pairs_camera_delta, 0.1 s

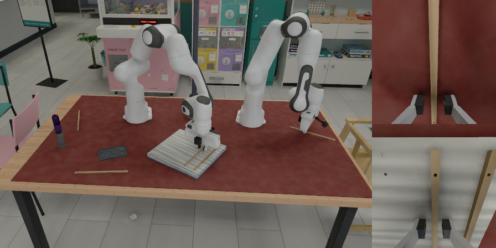R 85 124 1615, 0 86 51, 82 29 -49, 24. L 712 32 1803, 0 86 51, -56 42 -71, 29. Camera 973, 0 -86 -51

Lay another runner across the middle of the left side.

R: position x=+0 y=-16 z=-8 | L: position x=+0 y=+4 z=+3 rotation rx=-0.2 ry=+0.1 rz=-0.2 grip=-5
